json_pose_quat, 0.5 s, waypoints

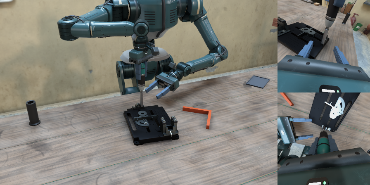R 374 -213 190, 0 0 -100, 50 -87 0, 30. L 359 -146 84, 24 -91 -34, -97 -26 0, 70. Base. Camera 1364 -634 655, -82 34 -45, 38 92 0
{"right": {"position": [0.374, -0.213, 0.190], "rotation": [0.001, 0.966, 0.258, 0.002], "gripper": 0.030}, "left": {"position": [0.359, -0.146, 0.084], "rotation": [0.348, 0.651, -0.499, 0.455], "gripper": 0.070}, "base": [0.000, 0.000, 0.000]}

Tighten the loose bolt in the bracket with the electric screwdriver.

{"right": {"position": [0.374, -0.213, 0.185], "rotation": [0.002, 0.966, 0.258, 0.000], "gripper": 0.000}}
